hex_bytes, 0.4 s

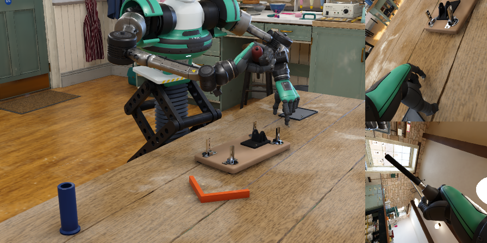R 283 291 1455, 97 15 -19, 24 -71 66, 0, tips 35 63 103, 20 37 70, 5 35 70, -9 31 66, -21 29 64. L 368 565 1791, -5 99 16, -31 -16 94, 51, tips 17 -2 124, 15 -91 125, 7 -44 74, -10 -40 66, -21 -39 60. Base. Camera 594, 0 31 95, 100 1 0

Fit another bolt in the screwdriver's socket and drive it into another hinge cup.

800800800800800800FFF8008008008008008008008008008008008008008008007798057DA8008008007857E87F47FE80080C7F9800800800800800800800800800800800800
